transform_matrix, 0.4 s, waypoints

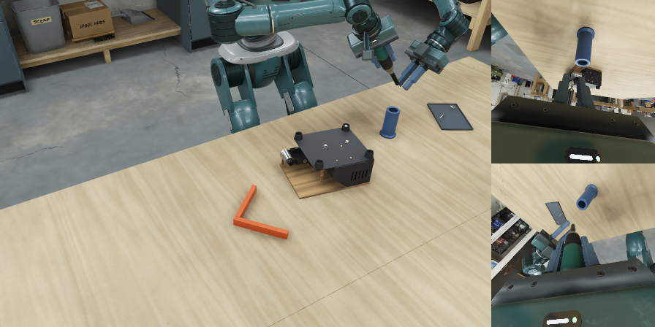R 483 33 250, 0 62 -78, -51 -67 -53, 30. L 483 135 150, -1 -71 -71, 100 -5 3, 16. Base. Camera 1260 -852 794, -67 40 -63, 51 86 0
right matrix: 0.860 -0.510 0.000 0.483 -0.399 -0.674 0.621 0.033 -0.317 -0.534 -0.784 0.250; gripper: 0.030
left matrix: 0.057 0.998 -0.014 0.483 0.705 -0.050 -0.708 0.135 -0.707 0.031 -0.706 0.150; gripper: 0.016
base: 0.000 0.000 0.000

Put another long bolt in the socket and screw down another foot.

right matrix: 0.834 -0.552 0.001 0.508 -0.472 -0.713 0.519 -0.004 -0.285 -0.433 -0.855 0.260; gripper: 0.000
left matrix: 0.462 0.886 -0.037 0.483 0.659 -0.371 -0.654 0.164 -0.593 0.278 -0.756 0.145; gripper: 0.017
base: 0.000 0.001 0.000
